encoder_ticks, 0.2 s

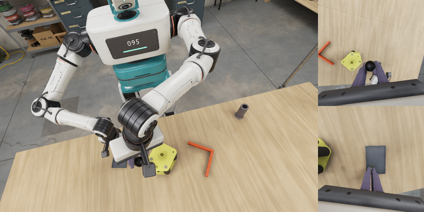R joints 54 43 -72 109 -117 90 84, 406 -184 29, -1 0 -100, -38 -93 0, 5. L joints 98 -3 -80 47 -83 91 -112, 565 -68 296, 3 -24 -97, 28 -93 24, 30. Torso joints 369. Base. Camera 712 31 799, -56 2 -83, 19 98 -11
2657,2537,1226,3283,715,3075,2999,5,3168,2018,1134,2585,1106,3079,774,30,369,0,0,2048

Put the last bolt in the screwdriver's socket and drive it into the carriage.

2675,2577,1239,3333,730,3037,2952,0,3168,2019,1134,2587,1106,3078,775,19,370,0,0,2048
